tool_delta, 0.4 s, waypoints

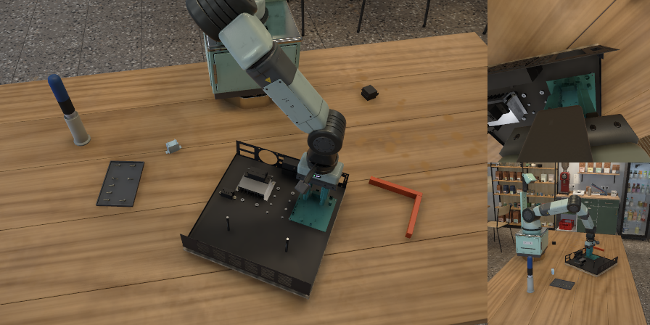R 158 854 608, 0 100 -1, 92 0 -40, 31. Camera 892, -2 76 64, 100 2 0

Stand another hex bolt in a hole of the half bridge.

R501500495500500499501
